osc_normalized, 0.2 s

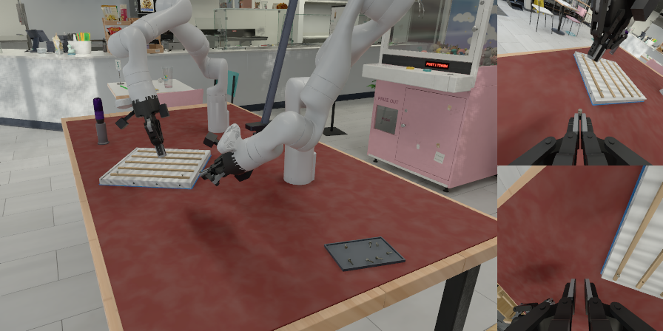R 481 232 143, -13 34 -93, -37 -89 -27, 12. L 393 383 105, 36 -77 -53, -70 -59 39, 2. Camera 730 1251 489, -44 -82 -36, -88 47 0

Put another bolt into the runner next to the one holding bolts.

[-0.032, 0.043, 0.021, -0.024, 0.132, -0.318, 0.72, 0.063, -0.108, 0.013, 0.056, -0.286, -0.156, 1.00]
